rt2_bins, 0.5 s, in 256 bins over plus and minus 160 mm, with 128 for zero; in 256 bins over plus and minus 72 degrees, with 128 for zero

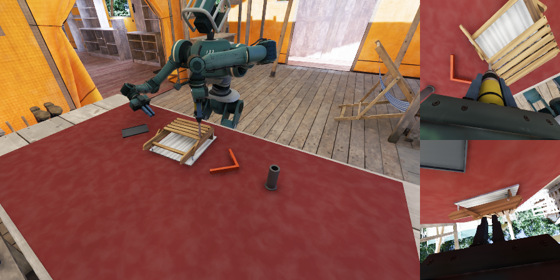R 490 -99 112, 1 85 -52, -100 1 0, 10. L 491 249 215, 1 0 -100, -71 -70 -1, 34. Base. Camera 1087 734 598, -67 -48 -57, -57 82 -2

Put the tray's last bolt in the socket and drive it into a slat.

0 128 128 128 128 128 128 232 128 128 128 128 128 128 255 128 128 128
